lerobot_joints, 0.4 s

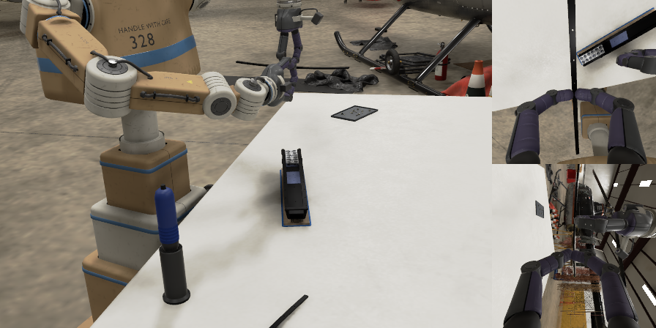R joints 67 25 -84 78 -7 37 63, 454 54 269, -1 100 0, 0 0 100, 0, tips 0 -9 141, 0 2 139. L joints 130 6 -122 91 -62 38 -97, 410 127 267, 0 0 -100, 1 -100 0, 1, tips 0 10 130, 0 -8 130. Torso joints 492. Base. Camera 1002 -1115 558, -48 80 -37, 87 49 -6
{"right_j1.pos": 66.7, "right_j2.pos": 24.8, "right_j3.pos": -83.9, "right_j4.pos": 77.8, "right_j5.pos": -7.5, "right_j6.pos": 37.2, "right_j7.pos": 63.0, "right_grip.pos": 0, "right_thumb_x.pos": 0.0, "right_thumb_y.pos": -9.1, "right_thumb_z.pos": 141.5, "right_index_x.pos": 0.0, "right_index_y.pos": 1.5, "right_index_z.pos": 138.8, "left_j1.pos": 129.7, "left_j2.pos": 6.2, "left_j3.pos": -121.9, "left_j4.pos": 90.8, "left_j5.pos": -62.5, "left_j6.pos": 37.6, "left_j7.pos": -96.7, "left_grip.pos": 1, "left_thumb_x.pos": 0.0, "left_thumb_y.pos": 9.6, "left_thumb_z.pos": 130.3, "left_index_x.pos": 0.0, "left_index_y.pos": -8.4, "left_index_z.pos": 130.0, "t1.pos": 491.7, "forward.pos": 0.0, "left.pos": 0.0, "turn_left.pos": 0.0}

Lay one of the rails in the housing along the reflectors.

{"right_j1.pos": 66.5, "right_j2.pos": 20.7, "right_j3.pos": -83.7, "right_j4.pos": 76.0, "right_j5.pos": -7.6, "right_j6.pos": 34.5, "right_j7.pos": 62.7, "right_grip.pos": 16, "right_thumb_x.pos": 0.0, "right_thumb_y.pos": -18.1, "right_thumb_z.pos": 146.4, "right_index_x.pos": 0.0, "right_index_y.pos": 18.3, "right_index_z.pos": 146.7, "left_j1.pos": 129.7, "left_j2.pos": 6.2, "left_j3.pos": -121.9, "left_j4.pos": 90.8, "left_j5.pos": -62.5, "left_j6.pos": 37.6, "left_j7.pos": -96.7, "left_grip.pos": 0, "left_thumb_x.pos": 0.0, "left_thumb_y.pos": 7.3, "left_thumb_z.pos": 128.1, "left_index_x.pos": 0.0, "left_index_y.pos": -5.7, "left_index_z.pos": 128.7, "t1.pos": 491.7, "forward.pos": 0.0, "left.pos": 0.1, "turn_left.pos": 0.0}
